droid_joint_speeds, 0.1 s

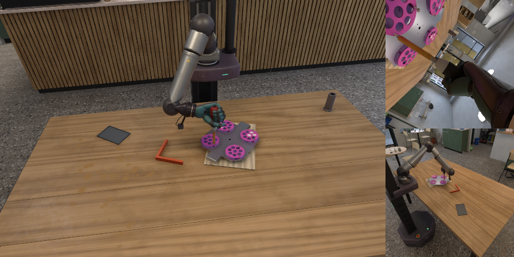R joints 11 58 -21 88 -93 -101 -54, 592 3 193, 76 63 -16, -64 76 -6, 0, tips 35 61 104, 19 34 72, 5 33 71, -9 30 66, -22 30 62. Torso joints 681. Base. Camera 1455 -187 877, -78 5 -62, 10 99 -4

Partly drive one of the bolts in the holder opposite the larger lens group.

[0.00, 0.06, 0.01, -0.02, 0.01, 0.02, -0.03, 1.00, 0.000, 0.000, 0.000, 0.000, 0.000, 0.000, 0.000, 0.000, 0.000, 0.000, 0.000, 0.000, 0.000, 0.000, 0.000, 0.000, 0.000, 0.000, 0.00]
